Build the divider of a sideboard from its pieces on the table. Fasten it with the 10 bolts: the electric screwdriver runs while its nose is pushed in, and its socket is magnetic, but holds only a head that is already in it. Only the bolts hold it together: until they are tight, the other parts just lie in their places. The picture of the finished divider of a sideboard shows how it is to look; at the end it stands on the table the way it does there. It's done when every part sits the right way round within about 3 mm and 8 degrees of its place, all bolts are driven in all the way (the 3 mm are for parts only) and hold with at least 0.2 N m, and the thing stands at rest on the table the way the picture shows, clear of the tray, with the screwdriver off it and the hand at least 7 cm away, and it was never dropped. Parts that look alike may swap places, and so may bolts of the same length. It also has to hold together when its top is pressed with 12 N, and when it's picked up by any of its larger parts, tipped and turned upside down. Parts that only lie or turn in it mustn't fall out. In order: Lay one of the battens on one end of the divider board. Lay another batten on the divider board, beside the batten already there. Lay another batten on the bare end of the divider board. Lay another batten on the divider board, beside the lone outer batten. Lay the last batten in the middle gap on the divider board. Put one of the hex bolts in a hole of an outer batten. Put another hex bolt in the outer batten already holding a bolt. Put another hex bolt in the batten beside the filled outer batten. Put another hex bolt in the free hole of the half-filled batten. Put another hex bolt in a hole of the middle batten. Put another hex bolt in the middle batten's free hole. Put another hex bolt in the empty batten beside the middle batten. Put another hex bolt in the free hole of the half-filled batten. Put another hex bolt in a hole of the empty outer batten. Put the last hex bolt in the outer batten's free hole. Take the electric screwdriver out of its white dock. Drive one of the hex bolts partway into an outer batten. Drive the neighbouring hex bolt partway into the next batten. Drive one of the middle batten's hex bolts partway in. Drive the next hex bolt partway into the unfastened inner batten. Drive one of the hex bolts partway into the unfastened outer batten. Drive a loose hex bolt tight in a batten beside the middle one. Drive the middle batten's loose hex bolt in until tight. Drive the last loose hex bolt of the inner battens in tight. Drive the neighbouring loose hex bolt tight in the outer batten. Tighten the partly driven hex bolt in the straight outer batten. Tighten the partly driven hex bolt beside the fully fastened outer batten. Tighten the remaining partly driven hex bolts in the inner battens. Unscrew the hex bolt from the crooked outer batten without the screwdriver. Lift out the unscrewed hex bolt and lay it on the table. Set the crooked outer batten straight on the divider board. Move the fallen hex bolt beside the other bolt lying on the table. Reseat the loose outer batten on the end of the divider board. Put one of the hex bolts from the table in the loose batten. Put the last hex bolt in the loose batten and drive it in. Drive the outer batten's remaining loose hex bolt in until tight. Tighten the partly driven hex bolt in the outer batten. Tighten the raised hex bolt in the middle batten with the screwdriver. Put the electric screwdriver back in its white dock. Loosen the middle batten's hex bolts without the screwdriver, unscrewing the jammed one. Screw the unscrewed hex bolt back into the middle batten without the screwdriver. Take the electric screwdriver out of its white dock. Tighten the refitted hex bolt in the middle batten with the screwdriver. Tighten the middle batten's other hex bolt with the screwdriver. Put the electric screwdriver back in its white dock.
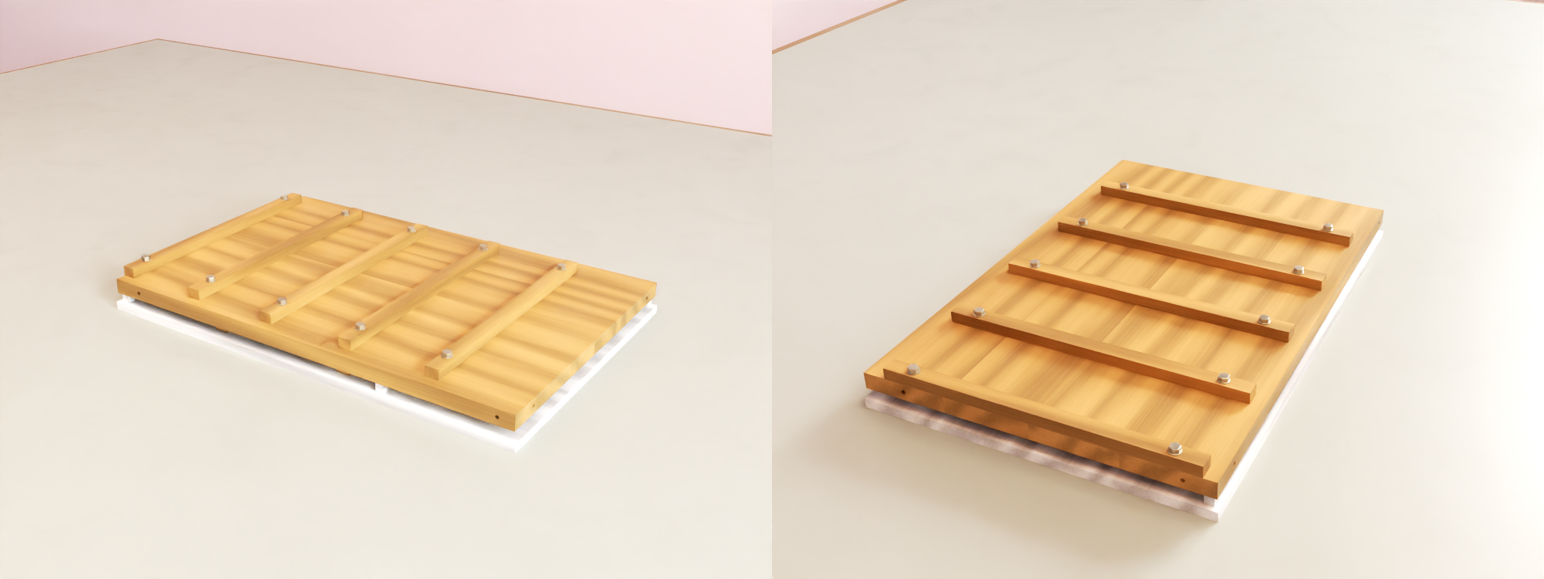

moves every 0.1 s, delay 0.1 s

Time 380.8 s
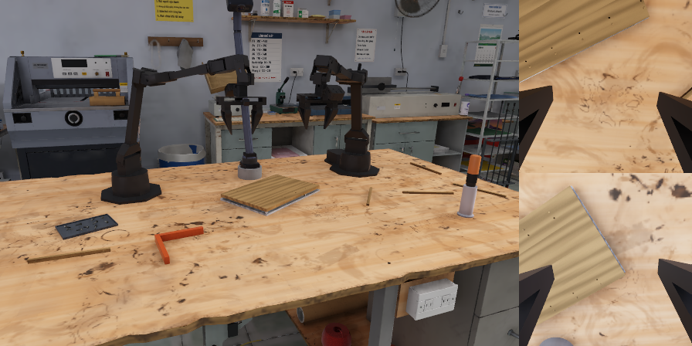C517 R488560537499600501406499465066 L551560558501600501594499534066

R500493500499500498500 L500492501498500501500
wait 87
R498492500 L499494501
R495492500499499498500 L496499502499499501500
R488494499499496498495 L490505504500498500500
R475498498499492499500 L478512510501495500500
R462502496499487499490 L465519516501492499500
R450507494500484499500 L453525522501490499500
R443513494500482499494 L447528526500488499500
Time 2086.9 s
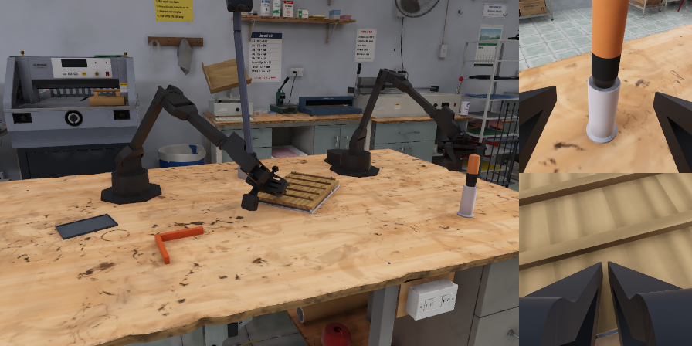C517 R523612546552562559573504432004 L668588545470538412406504533061

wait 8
L498487500497501497500
L495488499497503495500
L486489499496508488500
L476491498494514481504
L466493498491520475500
L460494498490524471497
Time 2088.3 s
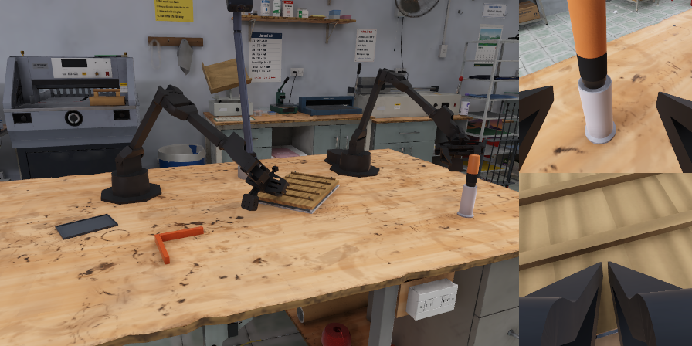C517 R523612546552562559573504432004 L664589545467539414411516542065

L458495500489526470500
L458494501488527470500
L458494503486528471500
L458495504485528472500
L458496505485528473500
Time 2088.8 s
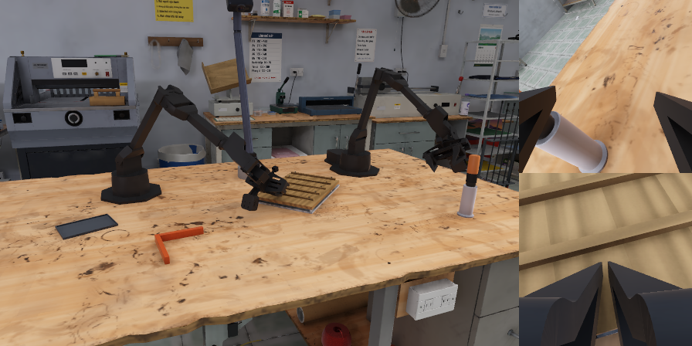C517 R523612546552562559573504432004 L648591545453544423446554564062

L458496506484528473500
L458496507483529474500
L458496509482530474500
L459497510481530476500
L459497510480530476500
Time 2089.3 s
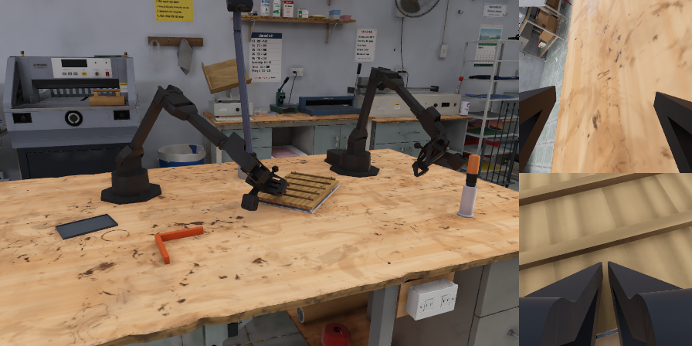C517 R523612546552562559573504432004 L631594548441548435497579561062

L459498512480531478500
L460498513479531479500
L460498515479532480500
L461498515478532481500
L462498516477532482500
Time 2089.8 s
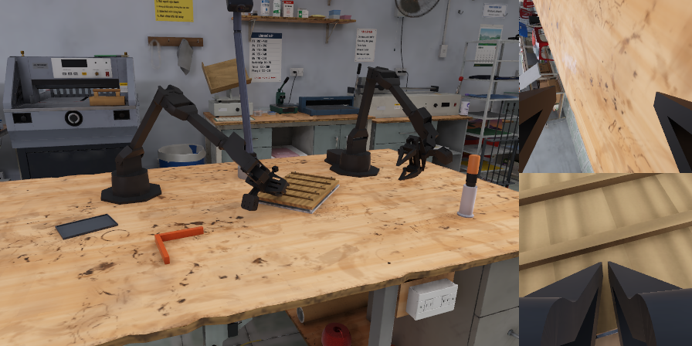C517 R523612546552562559573504432004 L616597553430552450543586529062

L462499517477533483500
L463499518476533485500
L464499519476534486503
L465499520475534487500
L465500521475534488500
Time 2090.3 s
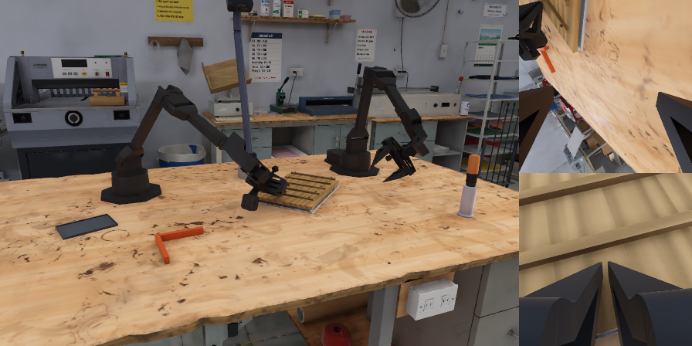C517 R523612546552562559573504432004 L601600560423555468563575478065

L465500522475535490500
L466500523475535491500
L467503524476536493500
L468506526477536495500
L469507527477537497500
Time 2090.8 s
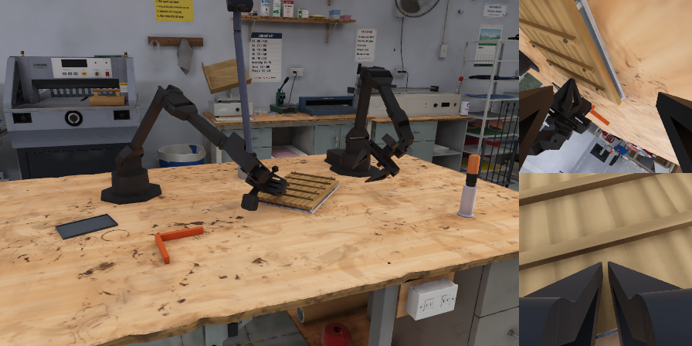C517 R523612546552562559573504432004 L588603569420558489547550427065

L469508528477537498500
L470508529478538500500
L471508530478538501500
L474507530479537502500
L476506528480534503500
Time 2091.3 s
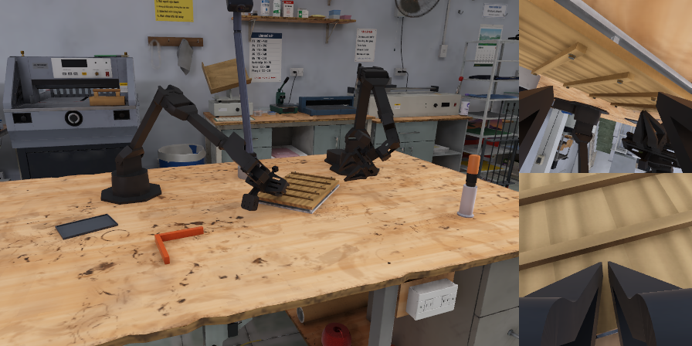C517 R523612546552562559573504432004 L576606580421560512500520402065

L482504522485527503500
L488502515491518502500
L494500508496509501500
hold
hold
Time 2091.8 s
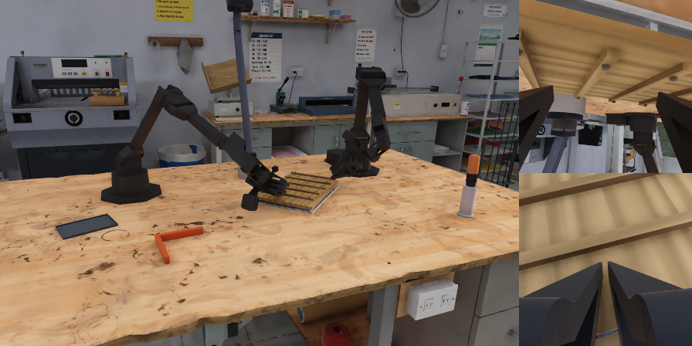C517 R523612546552562559573504432004 L570608587425561525471503404065

hold
hold
hold
hold
hold
hold
hold
hold
hold
hold
hold
hold
hold
hold
hold
hold
hold
L499498501
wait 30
R496508500 L499497499
R497505500 L499493497497500501500
R498503500499499501500 L499490494496500500500
R498500500 L499488493
R499497499499499500500 L498486491
R500494499499499499500 L498485491
R501491499 L498485491
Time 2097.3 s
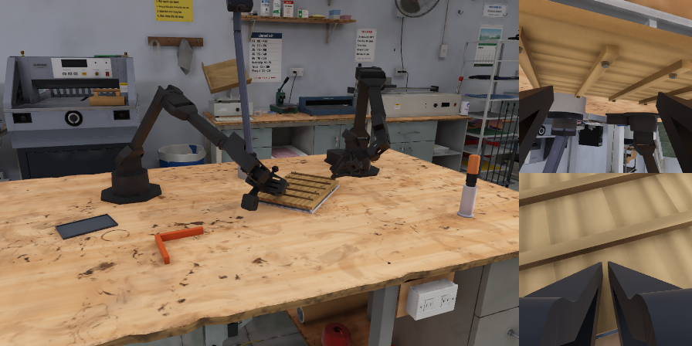C517 R523612546552562559573505432004 L570607587425562524471502404065

R502488498498499498500 L498484491
R503485498498500497500 L498484491
R504482497 L498485492
R505479497498500496500 L498486492
R506477497498500495500
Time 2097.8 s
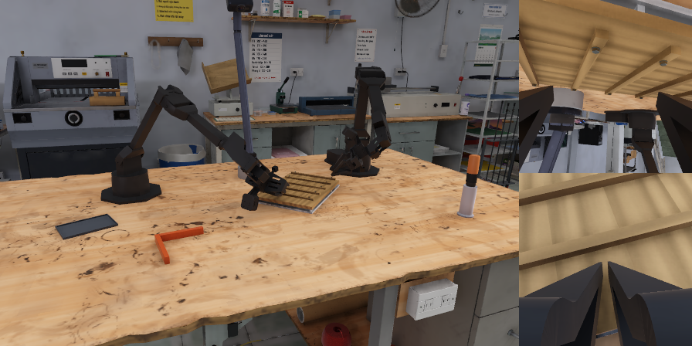C517 R522612546551562560573505432004 L570605585425562524471502404065

R506473498 L498489495
R506468498
R505463498
R505460498 L499491496
R505462498
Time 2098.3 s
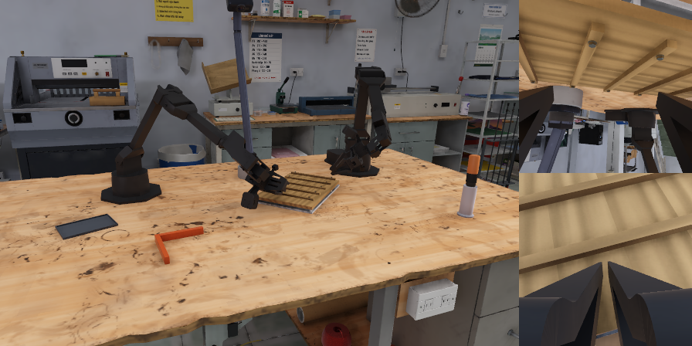C517 R523610546551562560573505432004 L569604584425562524471502404065

R505467498
hold
hold
hold
hold
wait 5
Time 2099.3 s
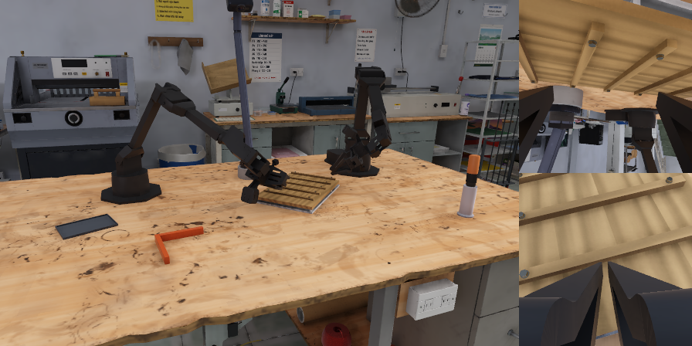C517 R523606546551562560573505432004 L569604584425562524471502404065

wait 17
R504477499498500495505 L500491496
R504474499 L503490495
R501468498498500496518 L510487494496500499500
R493460497498499497500 L524479491494499497500
R481453496498499499512 L540472489492499494500
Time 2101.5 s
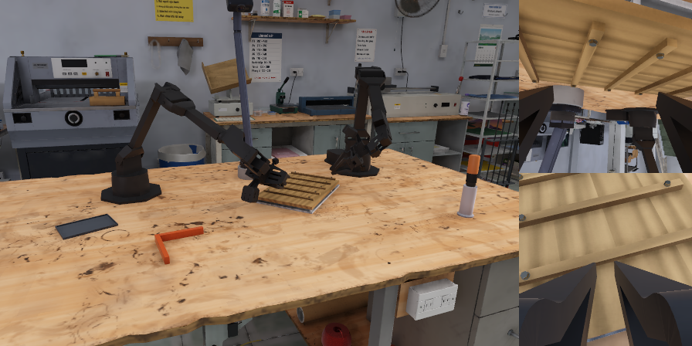C517 R523605546552562559573504432016 L570603584426562525470502405065

R463452491497499501500 L553465490491500491500
R448456488496500503507 L562461492491500489500
R438461486495500504500 L565459496492500486500
R434465486494501505506 L566458500492500484500
R433467486493501505500 L565458504494499482500
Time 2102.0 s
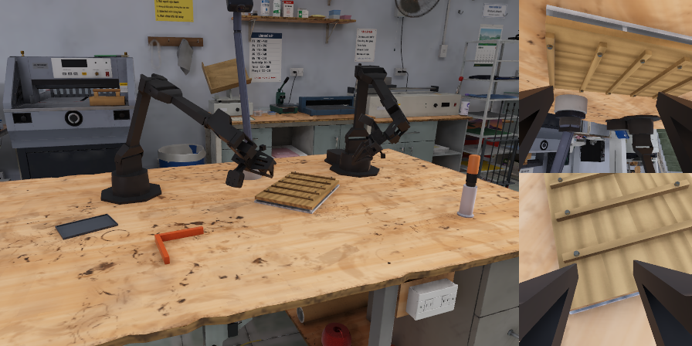C517 R508593544547566559574507433035 L590593582433572520471499404065

R433468487493502504506 L563458508495498481500
R433469486493503504500 L560459511497497481500
R433470486492504504507 L553461512497497483500
R433471486492506504500 L539469509498497487500
R433471486491507503505 L525477506498498491500
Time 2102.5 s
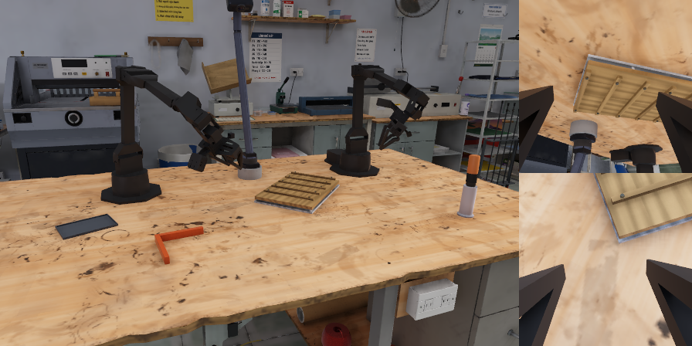C517 R482584538543574552571507430054 L614580585451586516473503404065

R435473487491508503500 L513485502
R441475488491508503500
R456481492493506502500
R471486496495504501500
R485491499
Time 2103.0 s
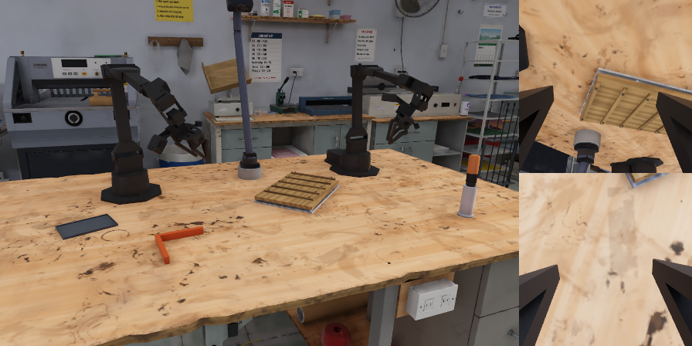C517 R457575532543582538563503422059 L620576587457589516475505403065

R493494501498501500504
R497495501498500499500
hold
R499494501498500499497
hold
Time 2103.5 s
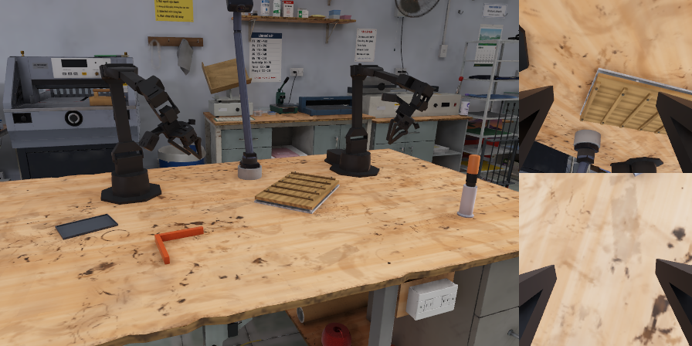C517 R454575531543583537562503422063 L620576587457589516475505403065

hold
hold
R500494501
hold
L501492499
